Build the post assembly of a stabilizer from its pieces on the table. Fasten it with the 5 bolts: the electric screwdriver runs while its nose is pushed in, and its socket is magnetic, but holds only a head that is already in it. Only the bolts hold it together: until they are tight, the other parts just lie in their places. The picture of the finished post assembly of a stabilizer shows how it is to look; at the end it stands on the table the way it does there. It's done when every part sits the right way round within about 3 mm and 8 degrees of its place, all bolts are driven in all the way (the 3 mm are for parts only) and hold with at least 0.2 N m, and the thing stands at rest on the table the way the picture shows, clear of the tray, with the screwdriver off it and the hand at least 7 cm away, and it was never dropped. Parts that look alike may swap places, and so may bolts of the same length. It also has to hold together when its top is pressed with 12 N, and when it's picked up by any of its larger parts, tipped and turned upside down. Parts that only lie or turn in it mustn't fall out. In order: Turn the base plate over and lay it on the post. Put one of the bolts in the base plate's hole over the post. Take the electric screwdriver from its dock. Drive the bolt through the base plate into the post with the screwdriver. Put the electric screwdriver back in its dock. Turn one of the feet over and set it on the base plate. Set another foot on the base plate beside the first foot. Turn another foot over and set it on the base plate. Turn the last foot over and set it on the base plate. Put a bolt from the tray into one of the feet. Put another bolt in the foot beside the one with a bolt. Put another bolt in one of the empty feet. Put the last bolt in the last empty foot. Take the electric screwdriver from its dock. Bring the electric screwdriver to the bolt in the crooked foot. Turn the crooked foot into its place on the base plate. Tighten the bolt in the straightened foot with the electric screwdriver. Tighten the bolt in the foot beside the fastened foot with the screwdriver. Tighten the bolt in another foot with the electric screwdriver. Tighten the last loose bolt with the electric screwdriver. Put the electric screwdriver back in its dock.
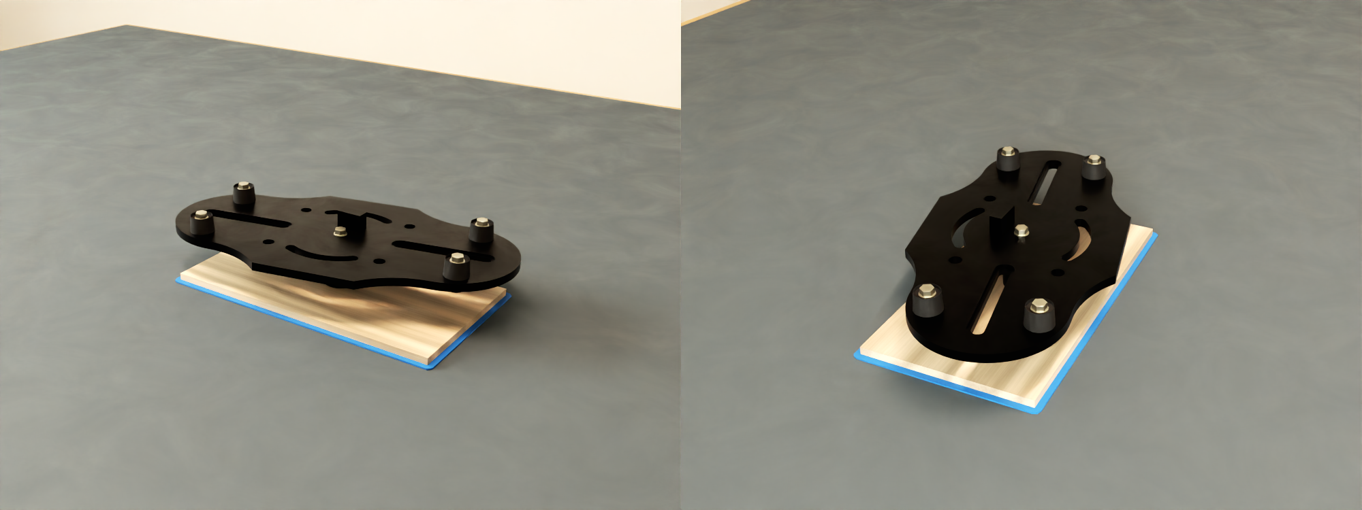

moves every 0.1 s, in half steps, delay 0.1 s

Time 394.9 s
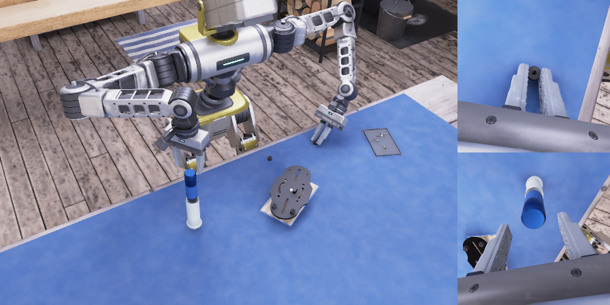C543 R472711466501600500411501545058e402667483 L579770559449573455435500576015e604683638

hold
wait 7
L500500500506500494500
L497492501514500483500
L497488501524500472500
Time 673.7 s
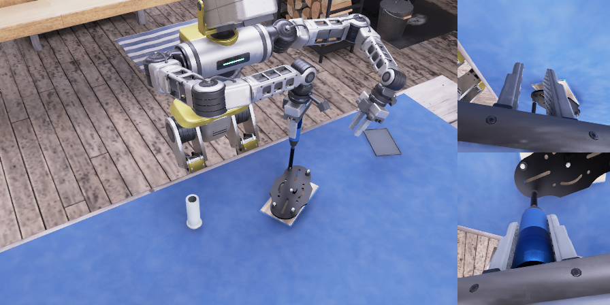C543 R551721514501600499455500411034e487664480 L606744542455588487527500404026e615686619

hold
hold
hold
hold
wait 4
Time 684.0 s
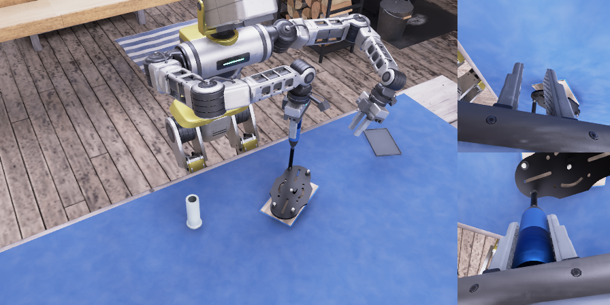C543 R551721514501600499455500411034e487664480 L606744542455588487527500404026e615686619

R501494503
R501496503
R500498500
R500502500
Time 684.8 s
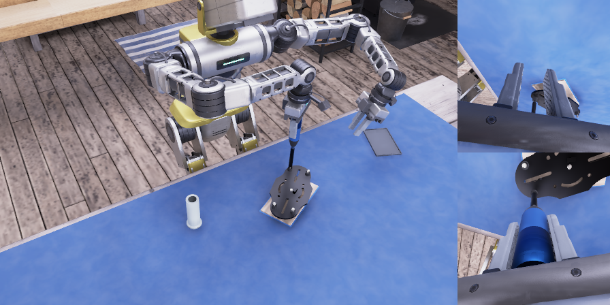C543 R551721514501600499455500411034e487664480 L606744542455588487527500404026e615686619

hold
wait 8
R500498500
R500494500
hold
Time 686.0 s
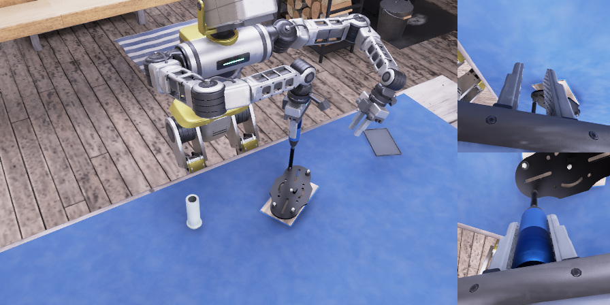C543 R551721514501600499455500411034e487664480 L606744542455588487527500404026e615686619

hold
hold
R499500502
R500502500
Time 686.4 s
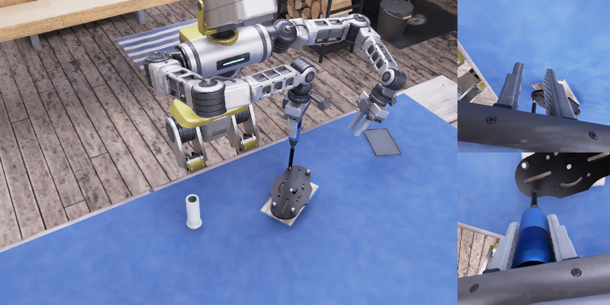C543 R551721514501600499455500411034e487664480 L606744542455588487527500404026e615686619

R500502500
R500502500
hold
hold
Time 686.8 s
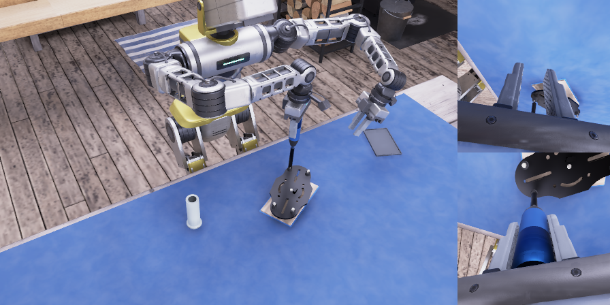C543 R551721514501600499455500411034e487664480 L606744542455588487527500404026e615686619

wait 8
R500500500
R500496500
R500494500
R501494498
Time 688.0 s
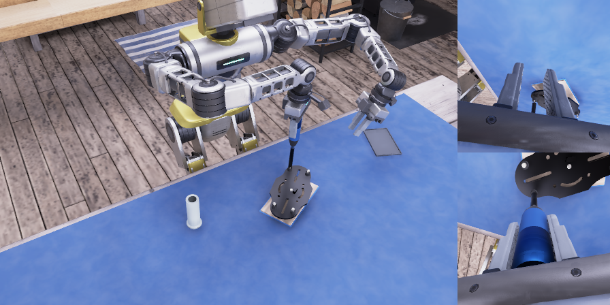C543 R551721514501600499455500411034e487664480 L606744542455588487527500404026e615686619

R501498498
hold
R500502500
R500504500
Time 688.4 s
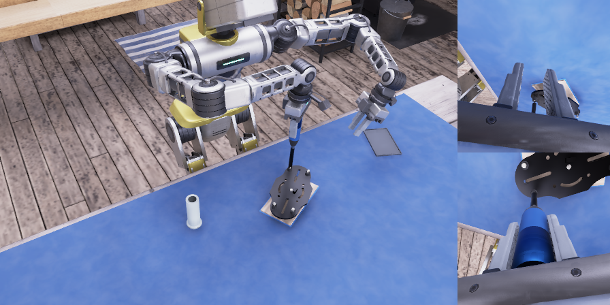C543 R551721514501600499455500411034e487664480 L606744542455588487527500404026e615686619

R500504500
hold
hold
hold
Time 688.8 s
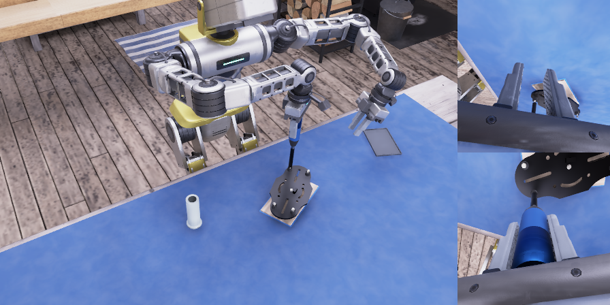C543 R551721514501600499455500411034e487664480 L606744542455588487527500404026e615686619

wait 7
R500502500
R500498500
R500496500
hold
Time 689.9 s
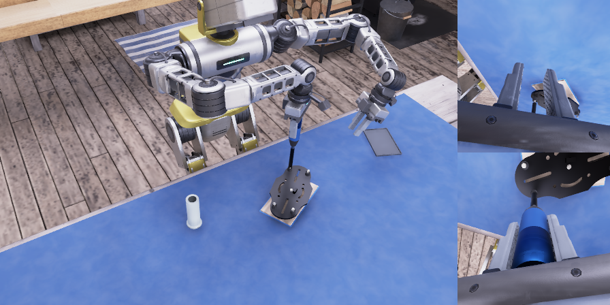C543 R551721514501600499455500411034e487664480 L606744542455588487527500404026e615686619

R500496500
R500498500
R500500500
R500502500
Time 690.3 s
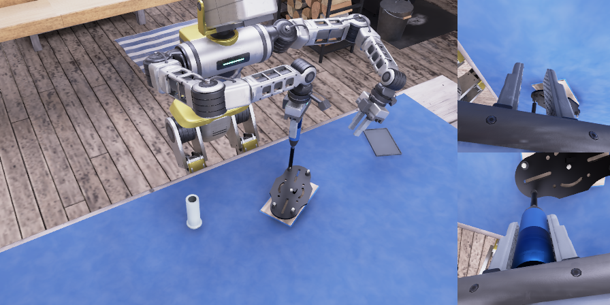C543 R551721514501600499455500411034e487664480 L606744542455588487527500404026e615686619

R500502500
hold
hold
hold
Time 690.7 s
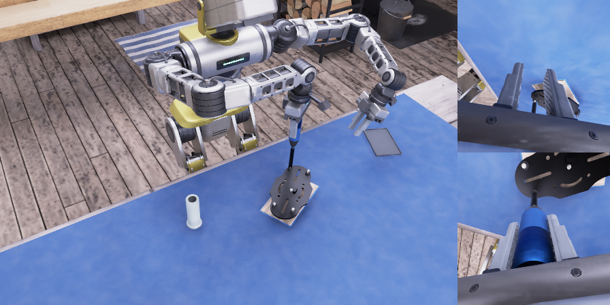C543 R551721514501600499455500411034e487664480 L606744542455588487527500404026e615686619

hold
hold
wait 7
R498496499
R498492499
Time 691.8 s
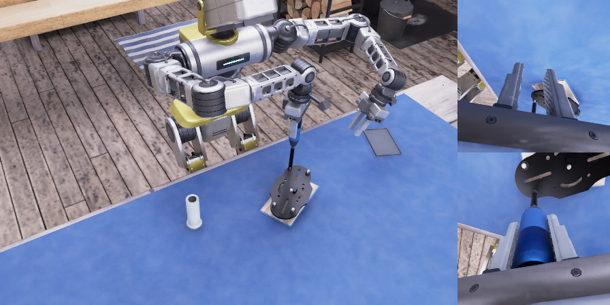C543 R551721514501600499455500411034e487664480 L606744542455588487527500404026e615686619

R496490500
R493494501
hold
hold
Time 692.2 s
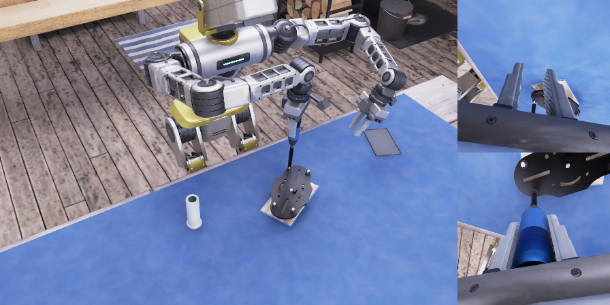C543 R550720514501600499455500411034e486663480 L606744542455588487527500404026e615686619

hold
hold
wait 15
R502498501
R506498501
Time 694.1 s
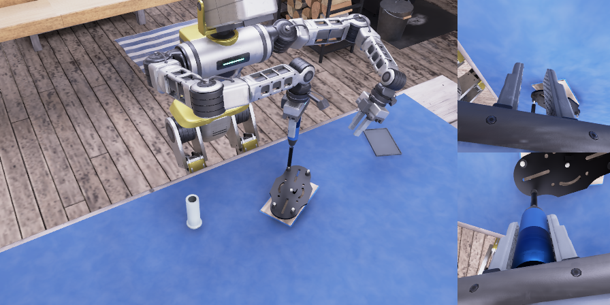C543 R550720514501600499455500411034e486663480 L606744542455588487527500404026e615686619

R506500501
R504502502
R502504501
R500504500
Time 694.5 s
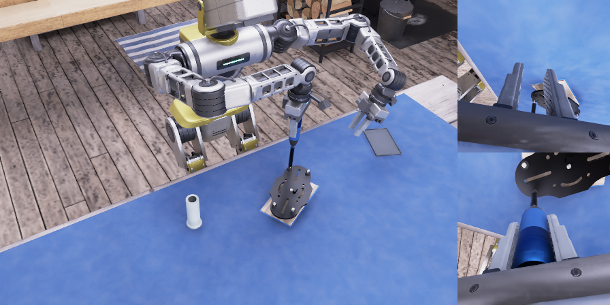C543 R551721514501600499455500411034e487664480 L606744542455588487527500404026e615686619

R500504500
hold
hold
hold
hold
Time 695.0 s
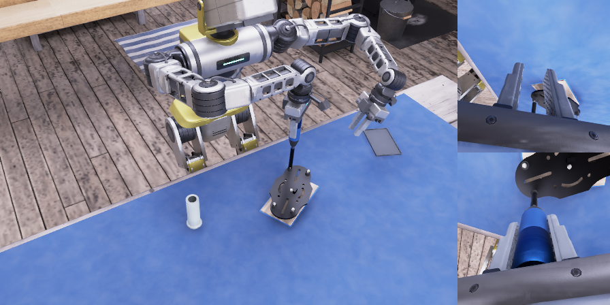C543 R551721514501600499455500411034e487664480 L606744542455588487527500404026e615686619

hold
hold
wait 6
R500504500
R500506500
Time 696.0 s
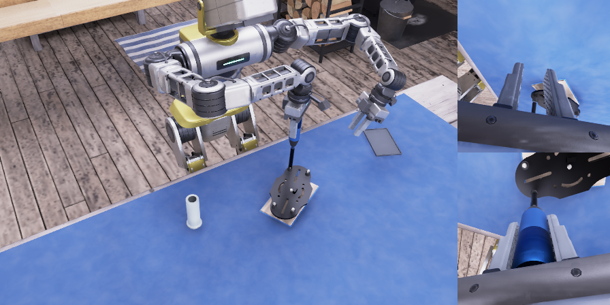C543 R551721514501600499455500411034e487664480 L606744542455588487527500404026e615686619

R499508502
R499510502
hold
R500508500
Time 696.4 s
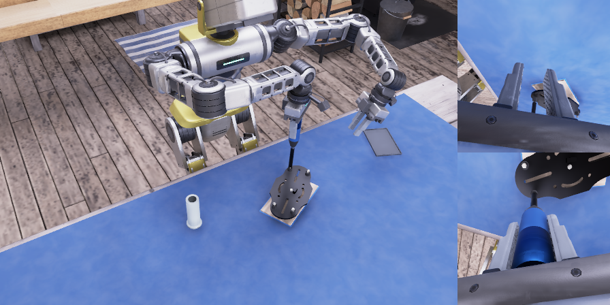C543 R551722514501600499455499411034e487664480 L606744542455588487527500404026e615686619

hold
hold
hold
R500508500
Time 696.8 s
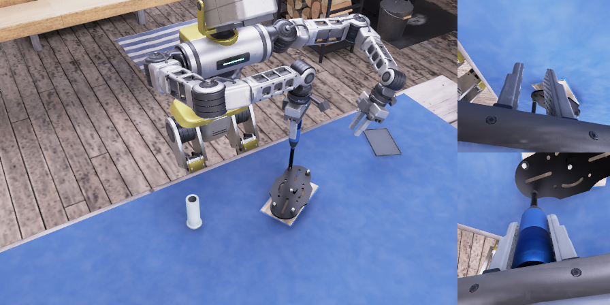C543 R551722514501600499455499411034e487664480 L606744542455588487527500404026e615686619

hold
hold
hold
hold
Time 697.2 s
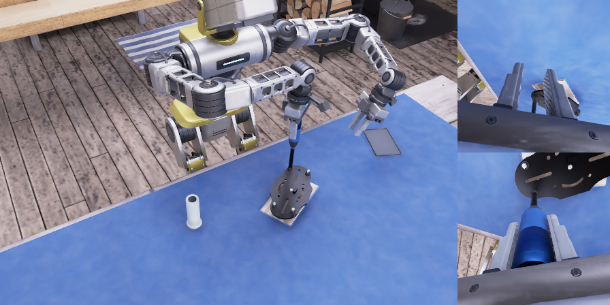C543 R551722514501600499455499411034e487664480 L606744542455588487527500404026e615686619

R500508500
hold
hold
hold
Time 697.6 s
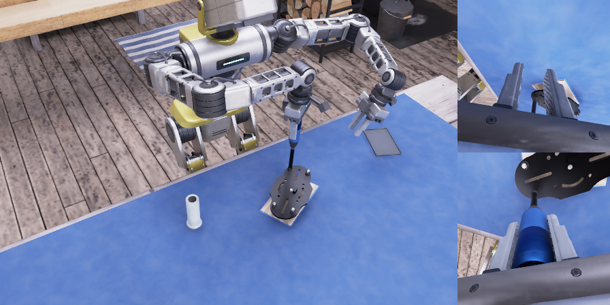C543 R551723514501600499455499411034e487665480 L606744542455588487527500404026e615686619

hold
hold
hold
hold
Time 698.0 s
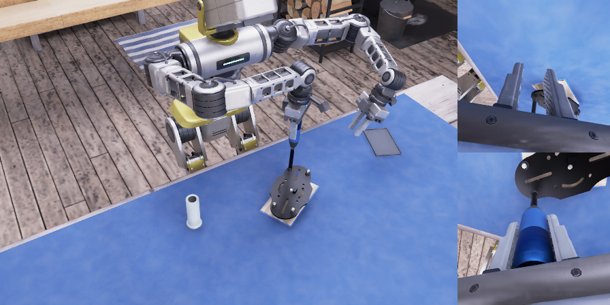C543 R551723514501600499455499411034e487665480 L606744542455588487527500404026e615686619

hold
hold
hold
hold
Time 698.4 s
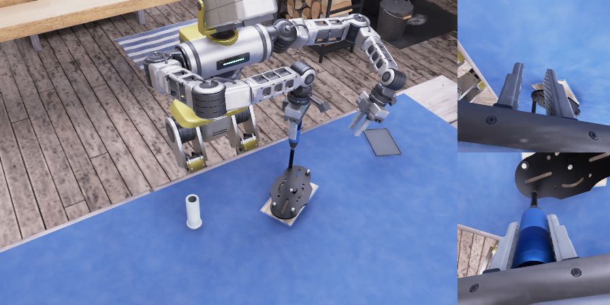C543 R551723514501600499455499411034e487665480 L606744542455588487527500404026e615686619

hold
hold
R500506500
hold
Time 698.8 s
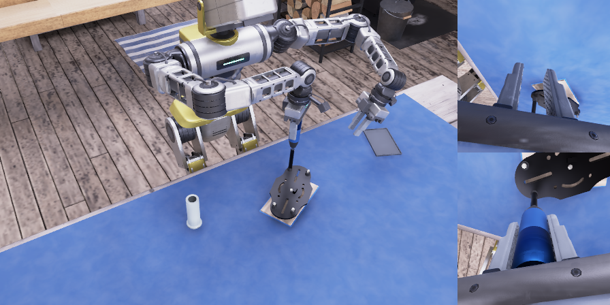C543 R551723514501600499455499411034e487665480 L606744542455588487527500404026e615686619

hold
hold
R500506500
hold
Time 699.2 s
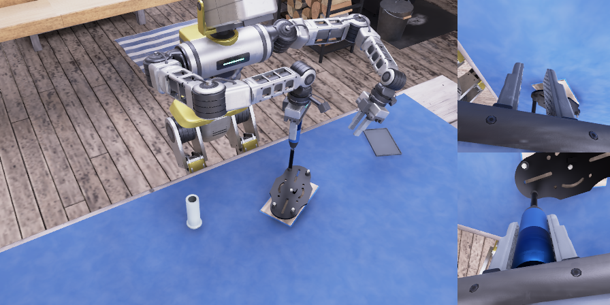C543 R551723514501600499455500411034e487665480 L606744542455588487527500404026e615686619

hold
hold
hold
R500506500
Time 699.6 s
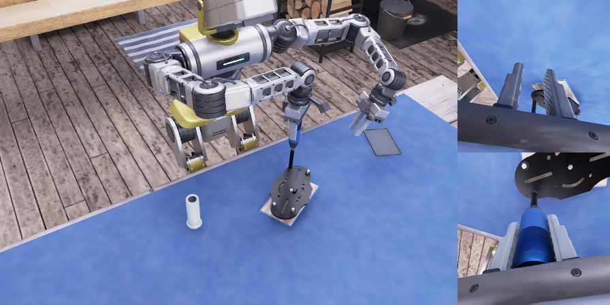C543 R551723514501600499455500411034e487665480 L606744542455588487527500404026e615686619

hold
hold
hold
R500506500
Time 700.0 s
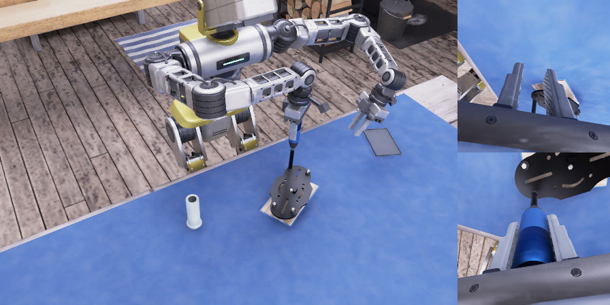C543 R551723514501600499455499411034e487665480 L606744542455588487527500404026e615686619

hold
hold
R502508501
hold
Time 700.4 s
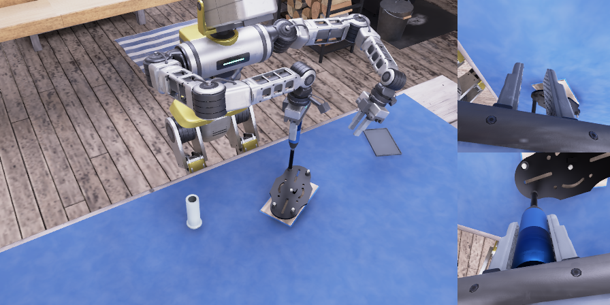C543 R551723514501600499455499411034e487665480 L606744542455588487527500404026e615686619

hold
R500506500
hold
R500508500
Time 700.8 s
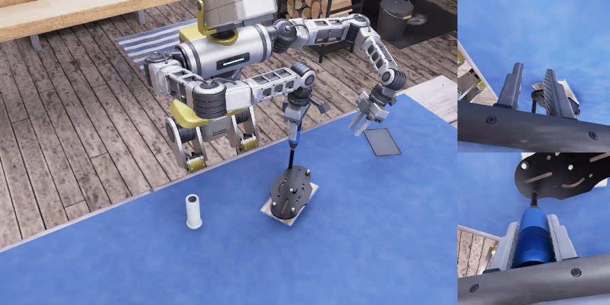C543 R551724514501600499455499411034e487665480 L606744542455588487527500404026e615686619

hold
hold
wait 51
R500506500
R500496500
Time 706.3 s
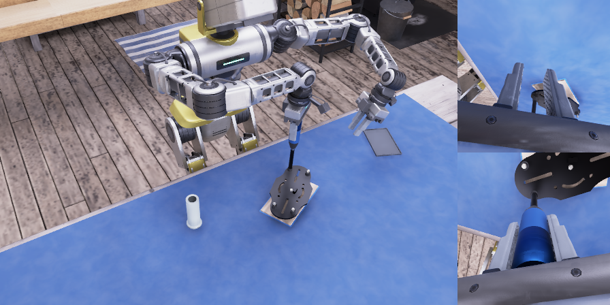C543 R551724514501600499455499411034e487665480 L606744542455588487527500404026e615686619

R500480500
R506468497
R520454493
R538462484
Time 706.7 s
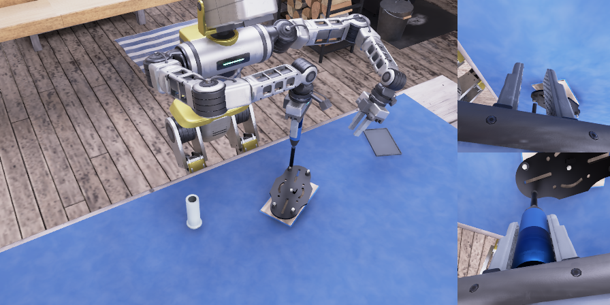C543 R554717513501600499455500411034e488663481 L606744542455588487527500404026e615686619

R554480477
R548498478
R531510489
R514510496
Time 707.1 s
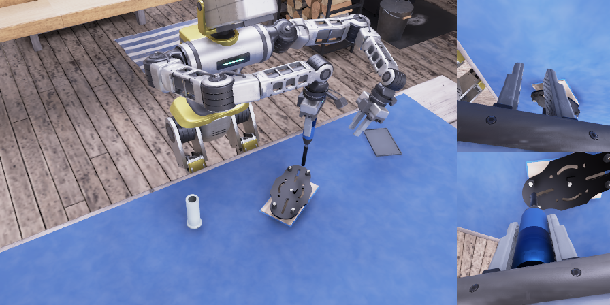C543 R562717510501600499455500411034e494663485 L606744542455588487527500404026e615686619

hold
R501500498
hold
hold
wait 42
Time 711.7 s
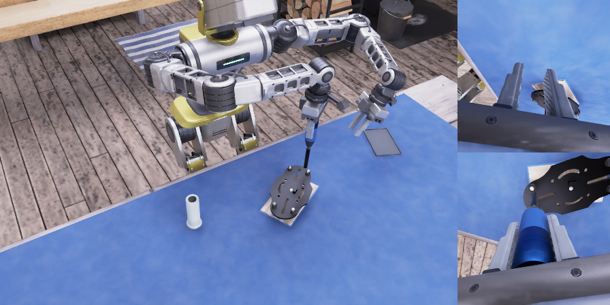C543 R562717509501600499455500411034e494664486 L606744542455588487527500404026e615686619

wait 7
R504500500
R515506497
R519510494
R512508495
R503506499
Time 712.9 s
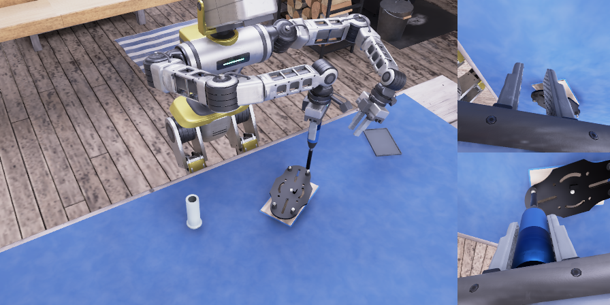C543 R565719509501600499455500411034e496665487 L607744542455588487527500404026e615686619

R498504499
R498504499500514500500
R498500499500542500500
R499498502500566500500
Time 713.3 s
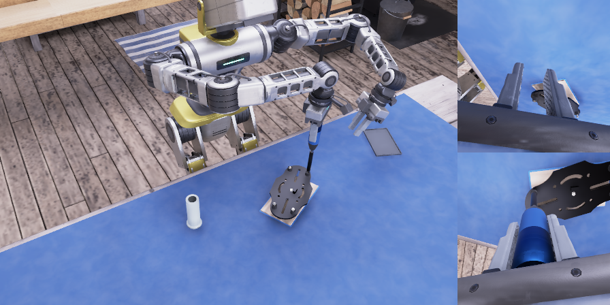C543 R565720508501600499448500414034e496665487 L606744542455588487527500404026e615686619

R499498502501574498500
R500498500501576498500
R499498497500576500500
R500500500499576502500
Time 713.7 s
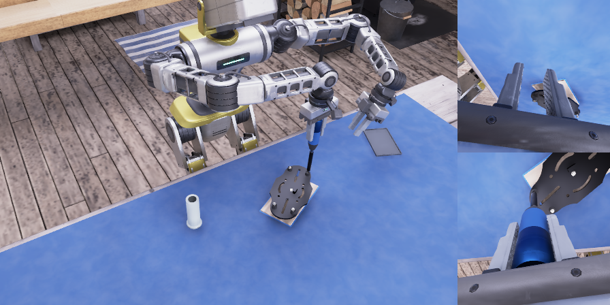C543 R565720508501600499411501454034e496664487 L606744542455588487527500404026e615686619

R499500502500574500500
R499498502500546500500
R498498499500490500500
R500500500500444500500
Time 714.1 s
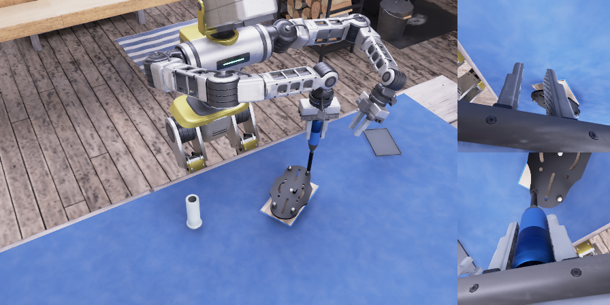C543 R565720509500600499400500491034e496663488 L606744542455588487527500404026e615686619

R502500501500426500500
R500500500500424500500
R500498500500424500500
R500498500500424500500
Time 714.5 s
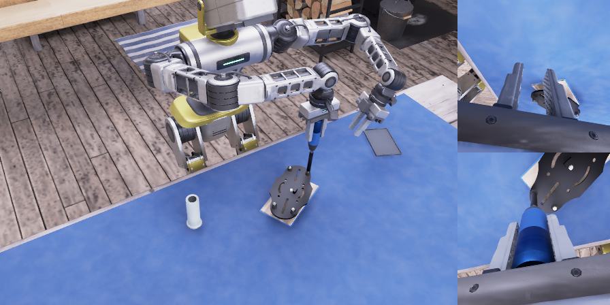C543 R565721509501600499418500442034e496665487 L606744542455588487527500404026e615686619

R502500501500424500500
R502500501500440500500
R500498500500468500500
hold
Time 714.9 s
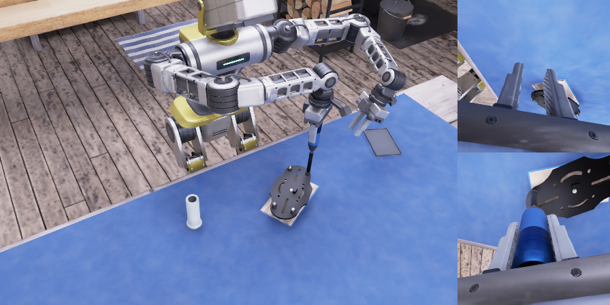C543 R565721509501600499454500411034e496666487 L606744542455588487527500404026e615686619

hold
hold
hold
hold
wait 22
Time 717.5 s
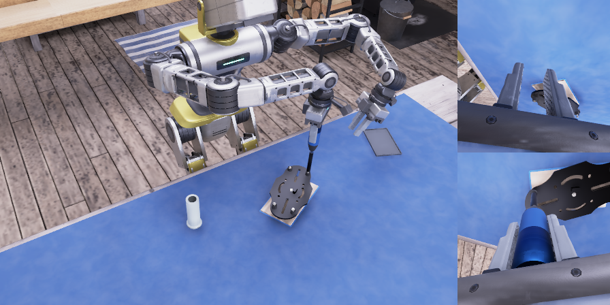C543 R565721508501600499455500411034e496666487 L606744542455588487527500404026e615686619

hold
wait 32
R499498502
R497498501
hold
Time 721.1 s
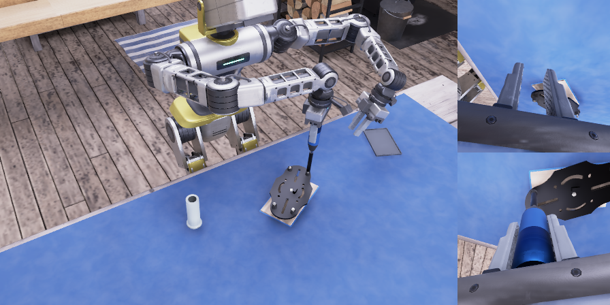C543 R565721509501600499455500411034e496666487 L606744542455588487527500404026e615686619

R496498498
R498500499
R500502500
hold
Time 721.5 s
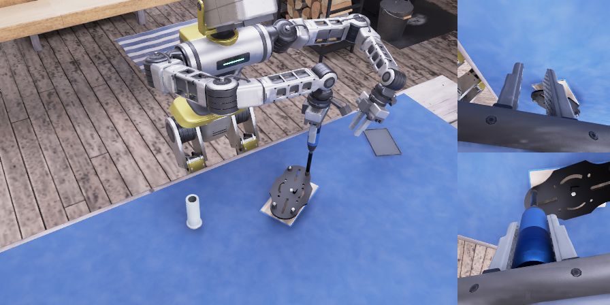C543 R565721508501600499455500411034e495666486 L606744542455588487527500404026e615686619

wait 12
R500502500
R500504500
R500508500
R500510500
hold
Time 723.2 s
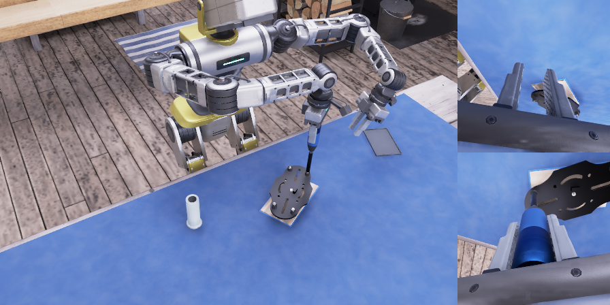C543 R565722508501600499455500411034e496666486 L606744542455588487527500404026e615686619

R500508500
hold
hold
hold
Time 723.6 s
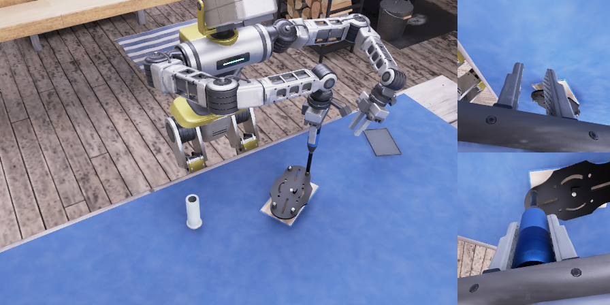C543 R565722508501600499455500411034e496666486 L606744542455588487527500404026e615686619

R498508499
hold
hold
hold
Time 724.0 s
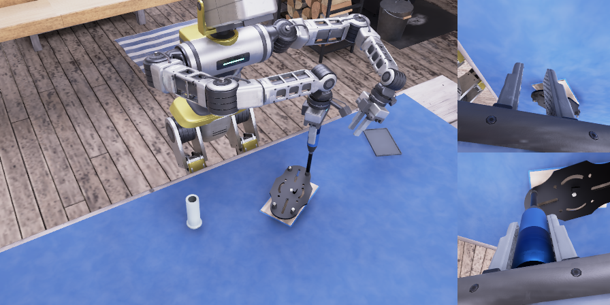C543 R564722508501600499455500411034e495667486 L606744542455588487527500404026e615686619

hold
R500508500
hold
R500508500
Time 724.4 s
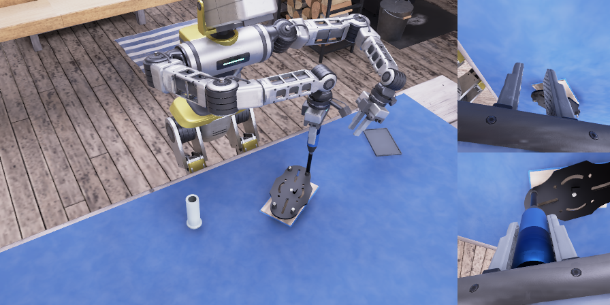C543 R565722508501600499455500411034e496667486 L606744542455588487527500404026e615686619

hold
hold
hold
hold
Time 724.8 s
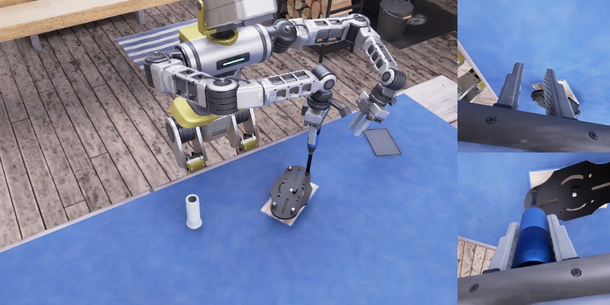C543 R565723508501600499455500411034e496667486 L606744542455588487527500404026e615686619

hold
hold
hold
R500506500
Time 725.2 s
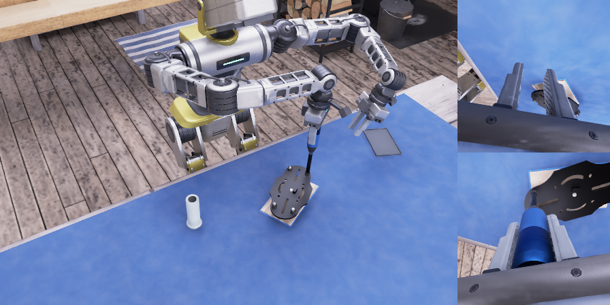C543 R565723508501600499455500411034e496667486 L606744542455588487527500404026e615686619

hold
R500506500
hold
R500506500
